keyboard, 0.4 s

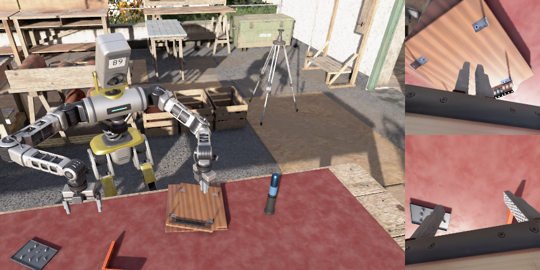R -474 874 819, -5 100 1, 99 5 13, 110. L 12 912 980, 1 100 1, 60 0 -80, 12. Base. Camera 1005, 0 53 85, 100 0 0

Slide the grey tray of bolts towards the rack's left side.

R> a55 f10 s40 k1 e38 j2
